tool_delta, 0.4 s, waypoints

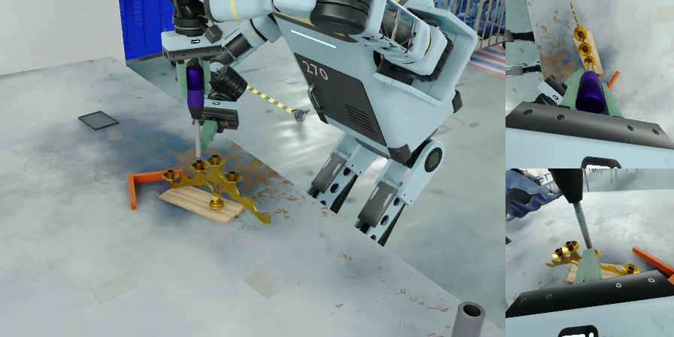R -107 545 1110, -24 34 -91, -97 0 26, 0. L -118 407 1078, 1 100 -2, -92 1 -40, 36. Base. Camera 1442, 0 48 88, 100 -1 0

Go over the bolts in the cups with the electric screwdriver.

R500501499500500499501 L503499508500500500465
